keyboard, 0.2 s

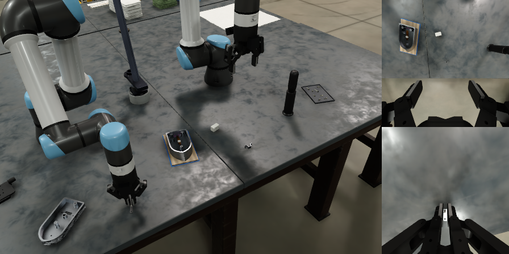R -243 837 690, -1 100 0, 99 1 13, 8. L 152 529 993, 0 100 0, 87 0 49, 85. Camera 865, -3 62 78, 100 5 0

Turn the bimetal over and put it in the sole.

R> d1 f4 w1
